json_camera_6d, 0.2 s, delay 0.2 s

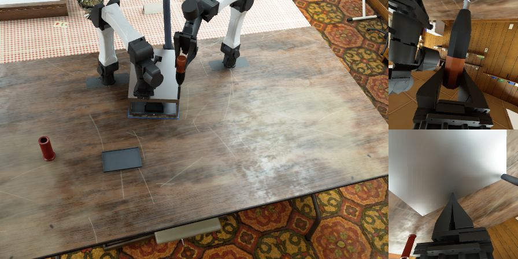R -175 -149 1615, 4 65 76, 98 13 -16, 0. L -50 -238 1477, -28 91 -31, 96 26 -10, 34. Camera 2071, 9 -62 -78
{"right": {"position": [-0.175, -0.149, 1.615], "rotation": [0.207, -0.745, 0.634, 0.977, 0.132, -0.165], "gripper": 0.000}, "left": {"position": [-0.050, -0.238, 1.477], "rotation": [0.008, 0.330, 0.944, 0.960, 0.263, -0.100], "gripper": 0.034}}

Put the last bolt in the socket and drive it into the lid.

{"right": {"position": [-0.175, -0.149, 1.615], "rotation": [0.208, -0.745, 0.634, 0.977, 0.132, -0.165], "gripper": 0.000}, "left": {"position": [-0.049, -0.239, 1.478], "rotation": [-0.052, 0.323, 0.945, 0.992, 0.126, 0.011], "gripper": 0.023}}
